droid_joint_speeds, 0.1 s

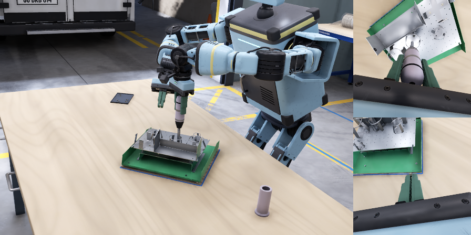R joints 92 59 -94 118 -121 28 13, 489 -145 890, 43 62 -66, 83 -56 2, 2. L joints 118 28 -96 86 96 -87 58, 544 140 985, -2 0 -100, 1 -100 0, 36. Torso joints 446. Base. Camera 1226 1378 1546, -44 -81 -39, -89 45 6

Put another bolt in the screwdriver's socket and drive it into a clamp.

[0.00, 0.00, 0.00, 0.00, 0.00, 0.00, 0.00, 1.00, 0.00, 0.00, 0.00, 0.00, 0.00, 0.00, 0.00, 1.00, 0.000, 0.000, 0.000, 0.00]
